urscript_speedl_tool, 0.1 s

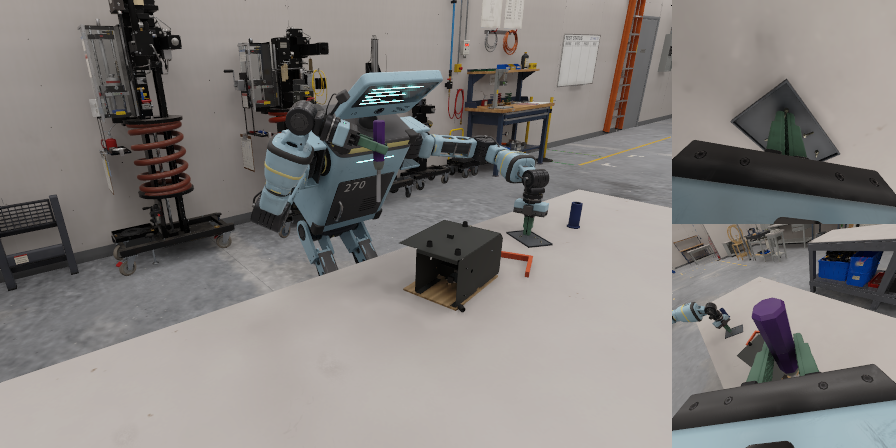R 107 181 1016, 93 38 -4, -4 0 -100, 27. L 715 608 1482, -4 100 -4, 76 0 -65, 2. Base. Camera 624, -1 35 94, 100 4 0

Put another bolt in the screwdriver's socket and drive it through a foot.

speedl(in_tool([0.007, -0.004, 0.007, 0.00, 0.00, 0.00]), a=5) # right
rq_move(255) # right
speedl(in_tool([0.000, 0.000, 0.000, 0.00, 0.00, 0.00]), a=5) # left
rq_move(247) # left
set_base([0.000, 0.000, 0.00])
